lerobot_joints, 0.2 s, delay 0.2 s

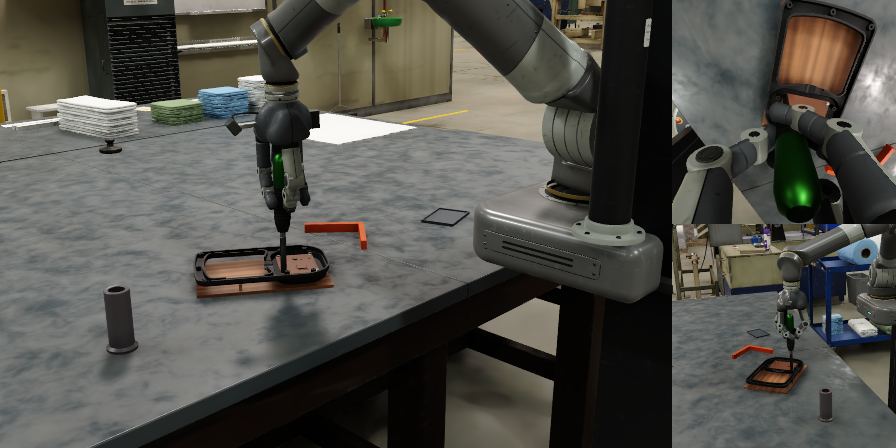R joints -78 48 -74 107 27 77 -12, 531 209 169, 2 -3 -100, 92 -40 3, 21, tips 0 -18 176, 30 -7 172, 0 27 178, -30 -9 172. Torso joints 701. Base. Camera -533 1065 542, 70 -64 -30, -68 -73 -1
{"j1.pos": -77.8, "j2.pos": 47.9, "j3.pos": -73.7, "j4.pos": 106.8, "j5.pos": 27.5, "j6.pos": 77.3, "j7.pos": -11.8, "grip.pos": 14, "thumb_x.pos": 0.0, "thumb_y.pos": -17.7, "thumb_z.pos": 176.0, "index_x.pos": 30.3, "index_y.pos": -6.9, "index_z.pos": 172.4, "middle_x.pos": 0.0, "middle_y.pos": 26.7, "middle_z.pos": 178.0, "ring_x.pos": -30.3, "ring_y.pos": -9.1, "ring_z.pos": 172.3, "t1.pos": 701.2, "forward.pos": 0.0, "left.pos": 0.0, "turn_left.pos": 0.0}

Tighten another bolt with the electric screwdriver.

{"j1.pos": -77.7, "j2.pos": 48.3, "j3.pos": -73.3, "j4.pos": 107.0, "j5.pos": 27.9, "j6.pos": 77.0, "j7.pos": -11.7, "grip.pos": 4, "thumb_x.pos": 0.0, "thumb_y.pos": -1.2, "thumb_z.pos": 169.2, "index_x.pos": 30.3, "index_y.pos": -4.9, "index_z.pos": 174.0, "middle_x.pos": 0.0, "middle_y.pos": -1.3, "middle_z.pos": 167.1, "ring_x.pos": -30.3, "ring_y.pos": -8.3, "ring_z.pos": 172.3, "t1.pos": 700.9, "forward.pos": 0.0, "left.pos": 0.0, "turn_left.pos": 0.0}
